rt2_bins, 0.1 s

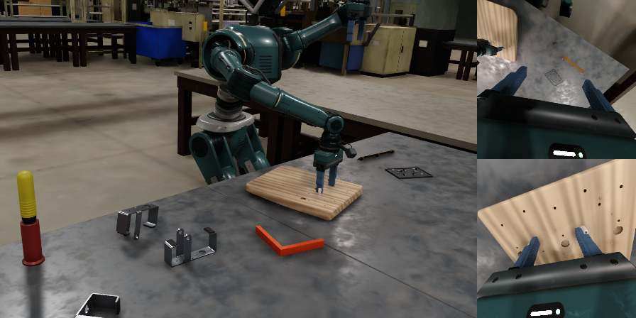R 495 -275 806, 3 0 -100, -12 -99 0, 71. L 401 118 1246, 0 0 -100, 0 100 0, 110. Base. Camera 948 -1599 1353, -48 81 -33, 85 53 5

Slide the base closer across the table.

0 126 128 128 128 127 127 57 128 128 128 128 128 128 0 128 128 128
